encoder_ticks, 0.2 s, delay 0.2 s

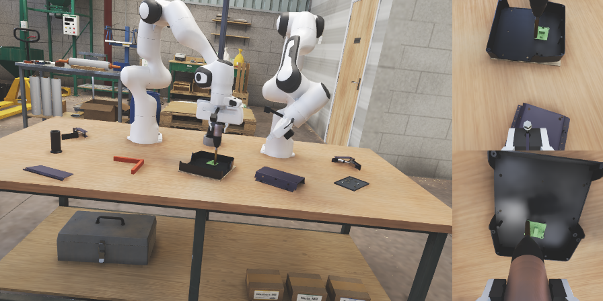R joints 32 6 19 135 -3 39 65, 384 31 185, 0 0 -100, -23 -97 0, 37. L joints 9 -4 -6 148 49 56 44, 455 248 192, -14 -63 -77, -97 23 0, 2. Camera 1781 46 527, -95 2 -30, -1 99 10
2407,2119,2260,3588,2019,2490,2791,37,2146,2007,1979,3728,2607,2688,2547,2

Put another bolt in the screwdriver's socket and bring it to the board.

2407,2120,2259,3591,2019,2486,2791,27,2146,2007,1979,3728,2607,2688,2547,5
